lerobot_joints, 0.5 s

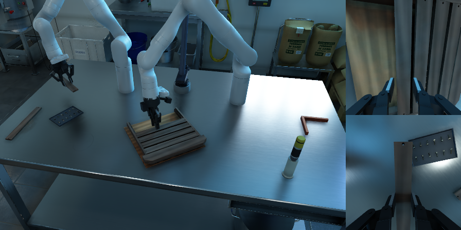R joints -95 30 -43 116 19 51 90, 223 -604 125, 0 17 -99, 76 -64 -11, 30. L joints 57 45 4 88 12 48 -9, 418 -61 66, 16 13 -98, 78 59 21, 38. Camera 1415 219 914, -78 -15 -61, -19 98 0
{"right_j1.pos": -94.6, "right_j2.pos": 30.3, "right_j3.pos": -42.9, "right_j4.pos": 116.2, "right_j5.pos": 19.0, "right_j6.pos": 50.6, "right_j7.pos": 90.5, "right_grip.pos": 35, "left_j1.pos": 56.6, "left_j2.pos": 45.3, "left_j3.pos": 3.9, "left_j4.pos": 87.7, "left_j5.pos": 12.3, "left_j6.pos": 48.2, "left_j7.pos": -9.5, "left_grip.pos": 45}

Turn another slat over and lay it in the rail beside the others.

{"right_j1.pos": -85.8, "right_j2.pos": 31.2, "right_j3.pos": -41.3, "right_j4.pos": 111.5, "right_j5.pos": 6.6, "right_j6.pos": 60.2, "right_j7.pos": 73.1, "right_grip.pos": 24, "left_j1.pos": 53.3, "left_j2.pos": 38.9, "left_j3.pos": 1.1, "left_j4.pos": 90.5, "left_j5.pos": 10.7, "left_j6.pos": 47.5, "left_j7.pos": -5.0, "left_grip.pos": 45}
